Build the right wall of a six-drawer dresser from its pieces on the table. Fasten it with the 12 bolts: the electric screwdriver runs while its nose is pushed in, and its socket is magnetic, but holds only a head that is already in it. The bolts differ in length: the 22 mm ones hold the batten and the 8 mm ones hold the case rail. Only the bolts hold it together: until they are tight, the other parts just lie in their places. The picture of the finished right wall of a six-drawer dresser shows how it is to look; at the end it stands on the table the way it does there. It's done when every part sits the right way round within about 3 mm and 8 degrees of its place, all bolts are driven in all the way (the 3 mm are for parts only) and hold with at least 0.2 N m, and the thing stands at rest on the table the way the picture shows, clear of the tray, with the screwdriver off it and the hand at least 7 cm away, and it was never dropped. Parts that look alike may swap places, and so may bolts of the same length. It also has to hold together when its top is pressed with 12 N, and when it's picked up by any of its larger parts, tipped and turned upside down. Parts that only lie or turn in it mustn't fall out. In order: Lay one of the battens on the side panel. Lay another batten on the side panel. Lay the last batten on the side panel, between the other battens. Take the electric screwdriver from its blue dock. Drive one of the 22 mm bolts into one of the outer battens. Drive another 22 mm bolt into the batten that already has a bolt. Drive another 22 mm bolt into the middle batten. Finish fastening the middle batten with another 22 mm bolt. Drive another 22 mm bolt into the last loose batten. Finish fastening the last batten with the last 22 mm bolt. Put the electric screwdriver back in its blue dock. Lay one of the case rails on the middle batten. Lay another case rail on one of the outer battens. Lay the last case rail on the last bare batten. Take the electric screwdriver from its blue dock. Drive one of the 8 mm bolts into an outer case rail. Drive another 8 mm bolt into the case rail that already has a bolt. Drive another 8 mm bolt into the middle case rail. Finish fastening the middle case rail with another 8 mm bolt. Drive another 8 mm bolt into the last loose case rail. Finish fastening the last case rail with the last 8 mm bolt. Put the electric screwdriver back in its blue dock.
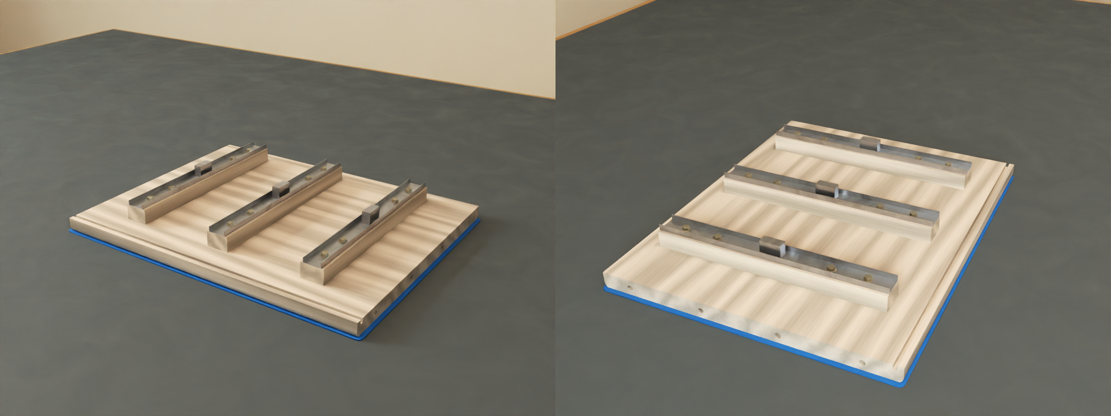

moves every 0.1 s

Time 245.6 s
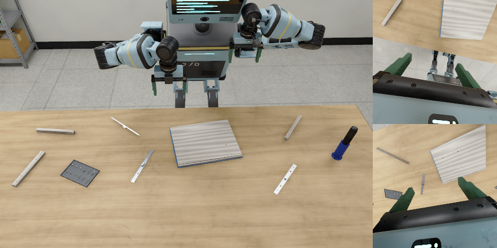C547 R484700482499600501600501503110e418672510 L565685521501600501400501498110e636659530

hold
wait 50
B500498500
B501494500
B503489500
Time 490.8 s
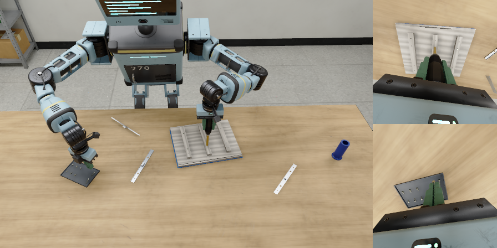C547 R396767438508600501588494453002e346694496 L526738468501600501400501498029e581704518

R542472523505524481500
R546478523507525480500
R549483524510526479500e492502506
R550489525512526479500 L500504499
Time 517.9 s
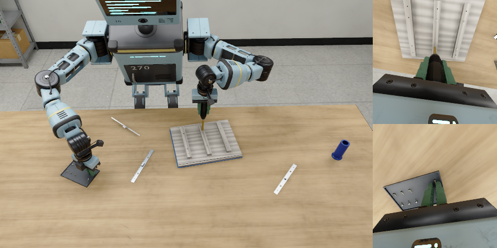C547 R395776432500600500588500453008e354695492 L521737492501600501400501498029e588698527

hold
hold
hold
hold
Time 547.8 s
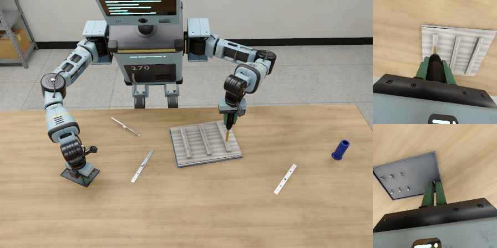C547 R391776423500600500591500459007e360696489 L550735473501600500400501497029e593695535

L500502499
L500503499
L500504499
L500504499
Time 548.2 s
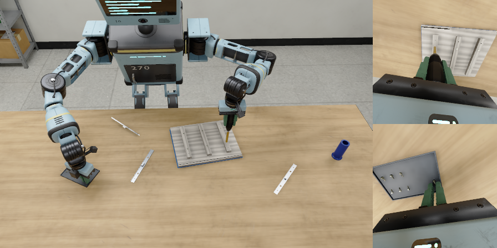C547 R391776423500600500591500459007e360696489 L550736472501600500400501497029e593696535

L500503500
L500503500
L500504500
hold
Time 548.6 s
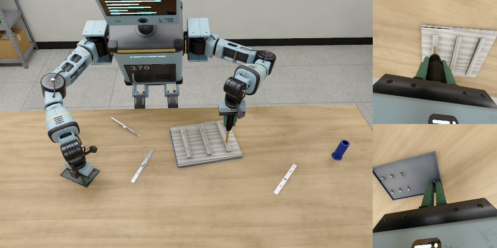C547 R391776423500600500591500459007e360696489 L550737473501600500400501497029e593696535

hold
hold
L500504500
hold
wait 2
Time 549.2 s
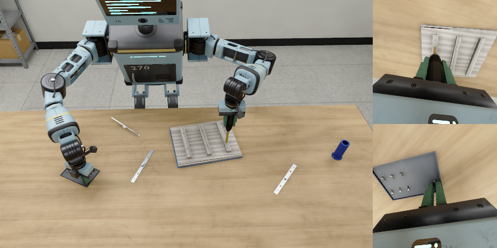C547 R391776423500600500591500459007e360696489 L550737473501600500400501497029e593696535

L501504499
hold
hold
hold
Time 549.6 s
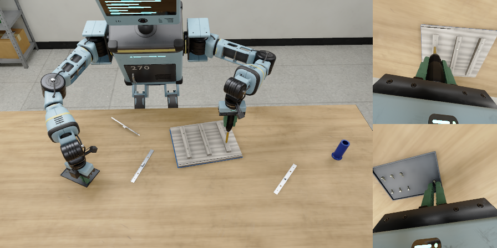C547 R391776423500600500591500459007e360696489 L550737473501600501400501497029e593696535

hold
hold
Le496529497
L500504499
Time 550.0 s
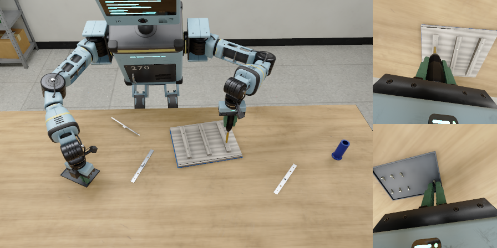C547 R391776423500600500591500459007e360697489 L550737473501600501400501497029e592700534

hold
hold
hold
R500501500
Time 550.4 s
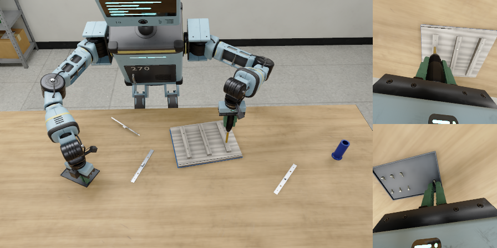C547 R391776423500600500591500459007e360697489 L550738473501600501400501497029e591704534

hold
hold
L501504499
hold
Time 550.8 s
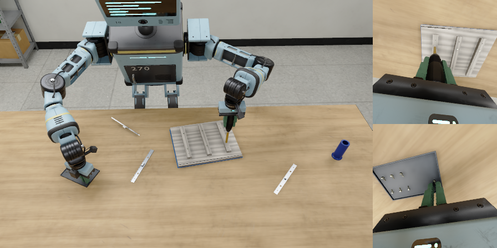C547 R391776423500600500591500459007e359697489 L550738473501600501400501497029e591704534

hold
L500503499
hold
L500504499
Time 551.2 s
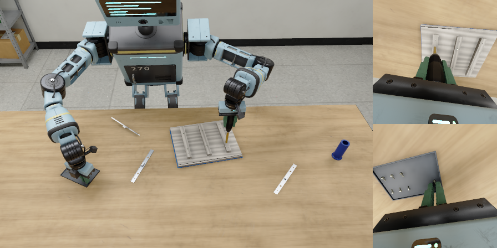C547 R391776423500600500591500459007e359697489 L550738473501600501400501497029e591704534

hold
hold
hold
hold
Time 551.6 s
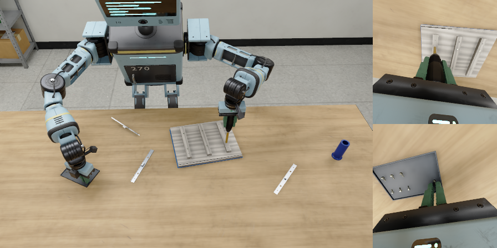C547 R391776423500600500591500459007e359697489 L550738473501600501400501497029e591704534

hold
hold
hold
L500504499
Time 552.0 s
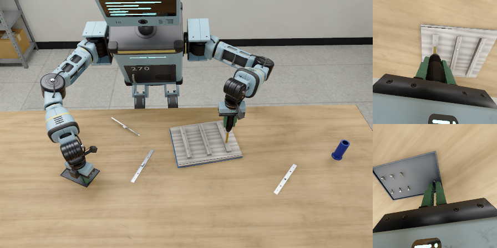C547 R391776423500600500591500459007e359697489 L550738473501600501400501497029e591704534

R501501499
R501502499
R501504500
R500504500
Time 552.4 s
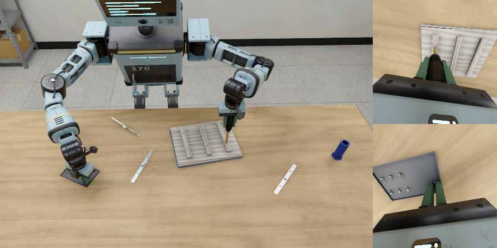C547 R391777423500600500591500459007e360697489 L550738473501600501400501497029e591704534

R500503499
R500502499 L501504499
hold
R500501500500500500493
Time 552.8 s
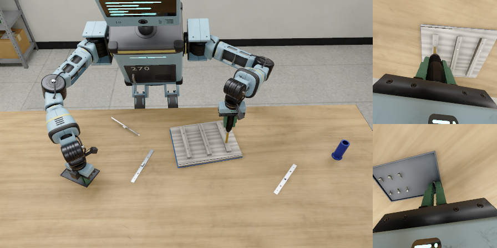C547 R391777423500600500591500459007e360698489 L550738473501600501400501497029e592704534

hold
hold
hold
hold
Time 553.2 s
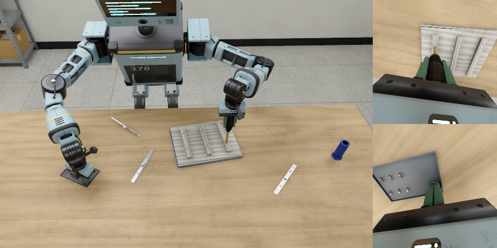C547 R391777423500600500591500459001e360698489 L550738473501600501400501497029e592704534

L500504499
hold
hold
hold
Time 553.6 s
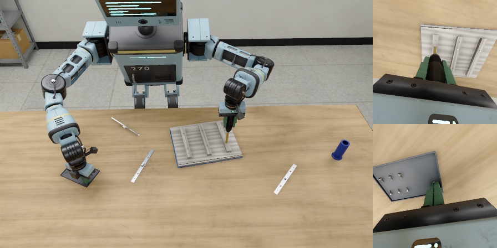C547 R391777423500600500591500459001e360698489 L550739473501600501400501497029e592704534

hold
hold
R500501499500500500514
R500501499500500500507
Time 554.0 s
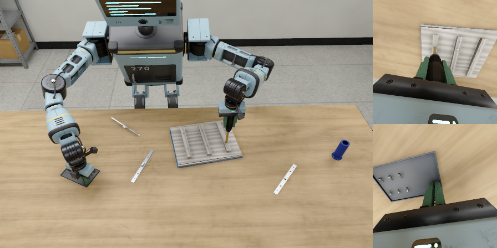C547 R391777423500600501591500459010e360698489 L550739473501600501400501497029e592704534

hold
L500504499
R501501499
R501496499
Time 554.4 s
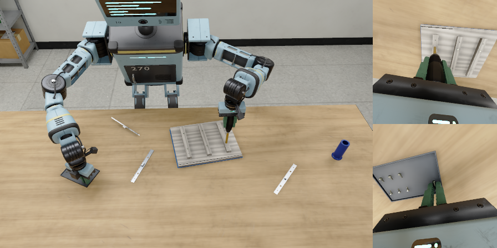C547 R391777423500600500591500459007e360698489 L550739473501600501400501497029e592704534

R501488499
R499480496500498500500 L501504499
R498476492500495500500
R498484491500495500500
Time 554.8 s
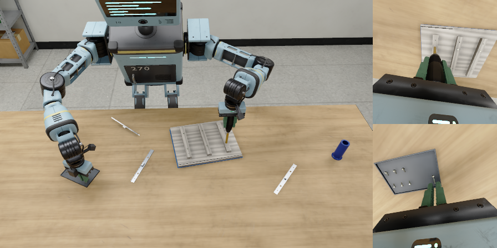C547 R391770421500600500592500462007e360695489 L550739473501600501400501497029e592704534

R498496493500496500500
R499503496 L500504499
R500503498
hold
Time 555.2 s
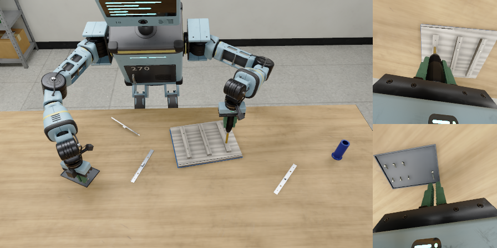C547 R390769419500600500594500465007e362695488 L550739473501600501400501497029e592704534

hold
hold
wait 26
R500503502500501500500
R501510507500503500500e497499502
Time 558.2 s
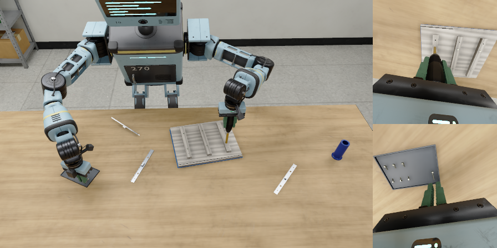C547 R390770420500600500593500464007e361695488 L550739473501600501400501497029e592704534

R502515510500505500500 Le500501502
R503515509500505500500
R502515506
R501508501500501500500 L500503499
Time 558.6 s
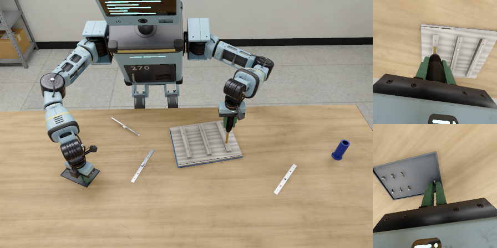C547 R391776423500600500591500459007e359696489 L550739473501600501400501496029e591704534

R501508501
hold
R500502500
R500501499500500500493
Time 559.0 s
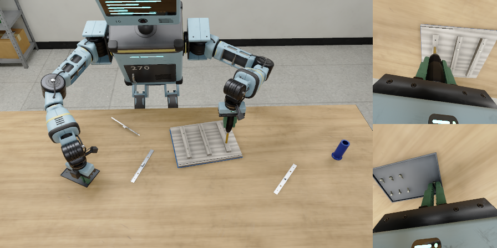C547 R391777423500600500591500459007e360697489 L550739473501600501400501497029e591704534

hold
hold
R500501500
hold
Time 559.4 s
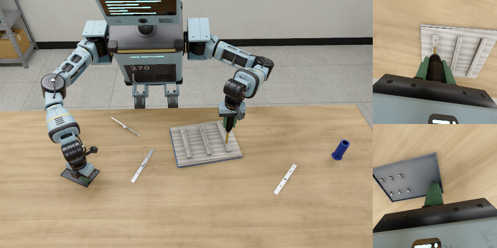C547 R391777423500600500591500459000e360697489 L550739473501600501400501497029e591704534

hold
hold
hold
hold
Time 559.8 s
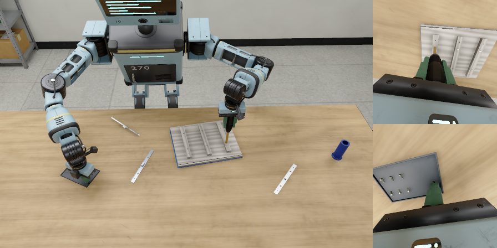C547 R391777423500600500591500459000e360697489 L550739473501600501400501497029e591704534

hold
hold
hold
hold
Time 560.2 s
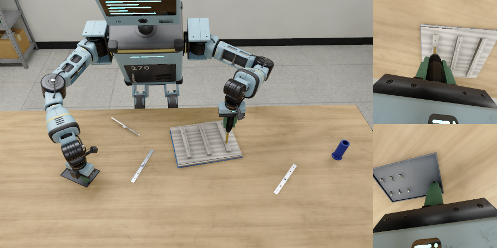C547 R391777423500600500591500459000e360697489 L550739473501600501400501497029e591704534

hold
hold
hold
hold
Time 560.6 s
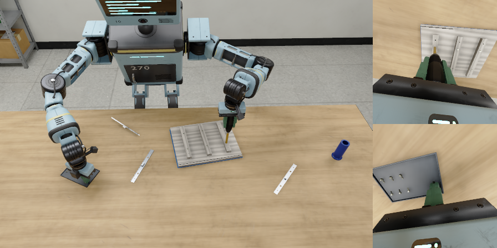C547 R391777423500600500591500459000e360697489 L550739473501600501400501497029e591704534

hold
R500501499500500500514
R500501499500500500509
hold
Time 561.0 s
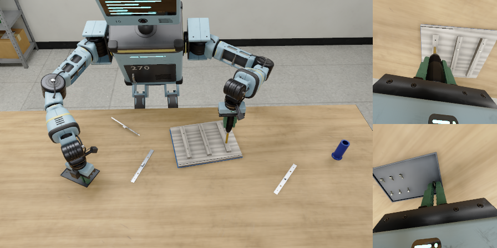C547 R391777423500600500591500459008e360697489 L550739473501600501400501497029e591704534

hold
L500502499
L500492499
R500500500 L498481500
R500493500 L489471500499500504500e499486494
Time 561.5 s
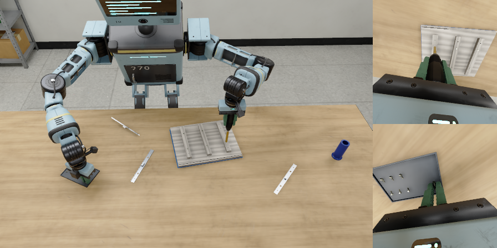C547 R391777423500600501591500459008e360697489 L549734473500600500400500497029e591703534

R499484500 L476468500500500508500
R497478495 L462476497500500512500e493493485
R496479490500499500500 L451488493499501515500
R497490490 L448496491499500517500
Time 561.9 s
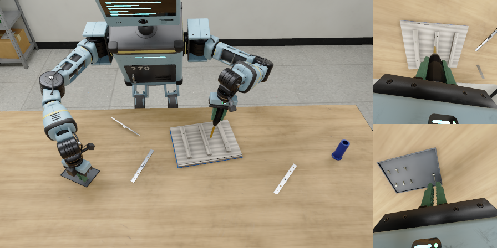C547 R390769421500600500591500459008e359694489 L532726471482598499402482498029e588700528

R499499493500499500500 L447498492500500518500
R499503498 L449500494500500517500
L450500495499500517500
L449502495499500517500
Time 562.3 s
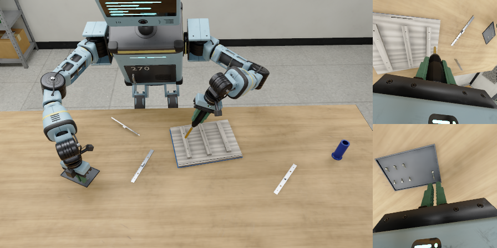C547 R390770420500600500592500460008e361695489 L510726468458591499409458498029e583706521

L449505495499500517500
L448508494500500517500
L448509494499500517500
L454510496499500515500
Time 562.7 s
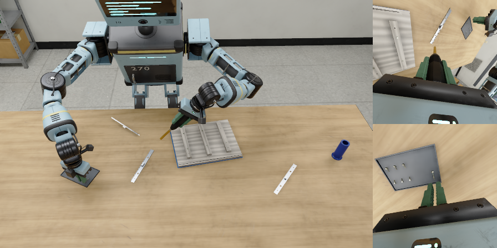C547 R390770420500600500592500460008e361695489 L488729466437578498422437498029e576715516

L462510497499500512500
L474511498500500507500
L484510499500500503500
L493506500
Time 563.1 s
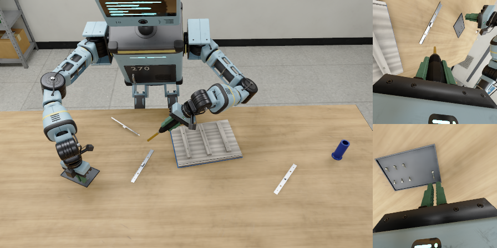C547 R390770420500600500592500460008e361695489 L478733465430572499428430498029e571721514

L498502500
hold
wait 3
L500499500500500501500
hold
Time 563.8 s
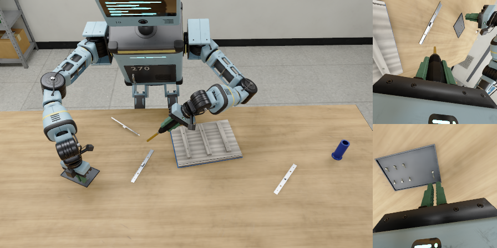C547 R390770420500600500592500460008e361695489 L477734465430572499428430499029e571722514

hold
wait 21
R502506503500501500500
R503513508500502500500
R502516509e497502502
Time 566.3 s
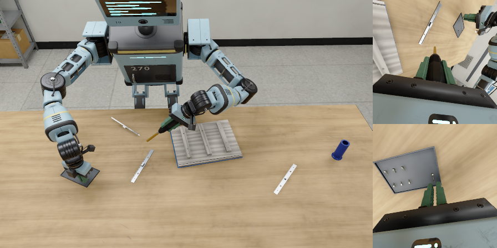C547 R391772421500600500591500459008e360695489 L477734465430571499429430499029e571722514

R501513507500501500500
R501510503500501500500 L501500500
R500510501
R500505499
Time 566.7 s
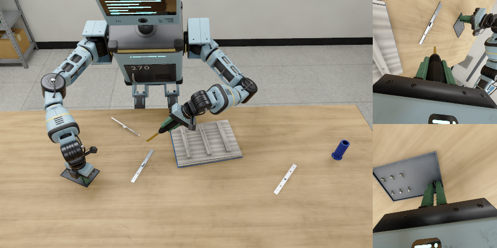C547 R391777423500600501591500458008e360697489 L478734465430571499429430498029e571721514

hold
R500501500500500500492
hold
hold
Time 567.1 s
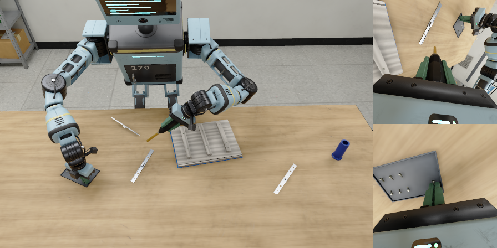C547 R391777423500600501590500457002e360697489 L478734465430571498429430499029e571721514

hold
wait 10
R501494501
R502483502500501499500
R510474508500506496500
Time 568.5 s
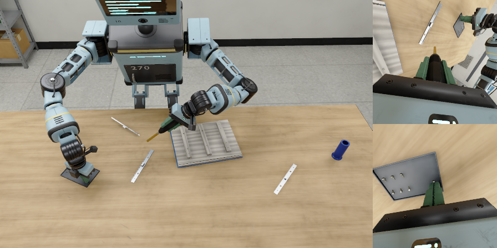C547 R391774423500600501590500457002e359695489 L478734465430571499429430498029e571721514

R521471516502512490500
R531473523503517486500
R536475525504519484500
R539480527505520483500
